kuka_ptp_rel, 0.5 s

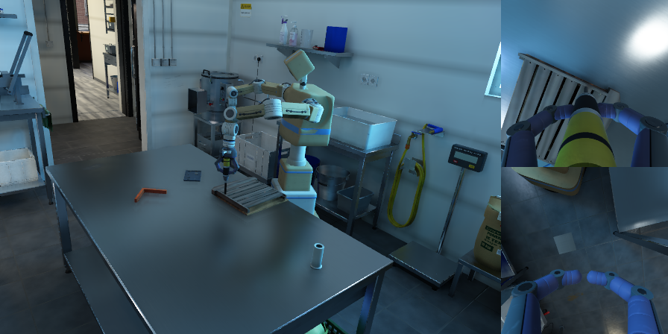R joints 91 60 -106 71 -75 6 88, 391 -520 92, 0 1 -100, 97 23 0, 6, tips 0 -12 130, 0 11 130. L joints 104 33 -122 60 -74 14 -92, 494 425 151, 4 11 -99, 87 -49 -2, 25, tips 0 22 129, 0 -19 129. Torso joints 502. Base. Camera 662 2169 894, -15 -92 -37, -99 14 7

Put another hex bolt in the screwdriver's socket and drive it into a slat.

R: PTP_REL {A1 0.00, A2 0.18, A3 0.04, A4 0.26, A5 0.03, A6 -0.08, A7 0.07}
R: GRIP(6.4)
L: PTP_REL {A1 0.84, A2 0.65, A3 0.49, A4 1.55, A5 -0.69, A6 -0.52, A7 0.79}
L: GRIP(9.5)
L: SET_index({index_x 0.0, index_y 0.3, index_z -1.0})
